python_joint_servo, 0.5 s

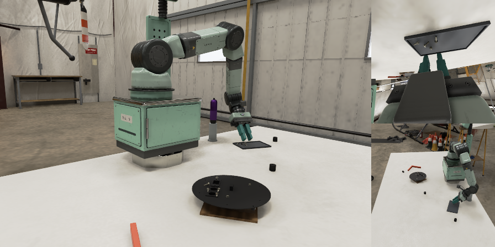R joints -81 68 21 90 -64 67 -16, 90 430 802, 60 -24 -76, 37 93 0, 21. Camera 806 -572 1091, -74 65 -19, 66 75 2
arm.servo_j([-1.408, 1.195, 0.361, 1.578, -1.109, 1.162, -0.283])
arm.gripper.move(0.021)

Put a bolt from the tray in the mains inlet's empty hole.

arm.servo_j([-1.408, 1.204, 0.359, 1.573, -1.109, 1.159, -0.279])
arm.gripper.move(0.007)
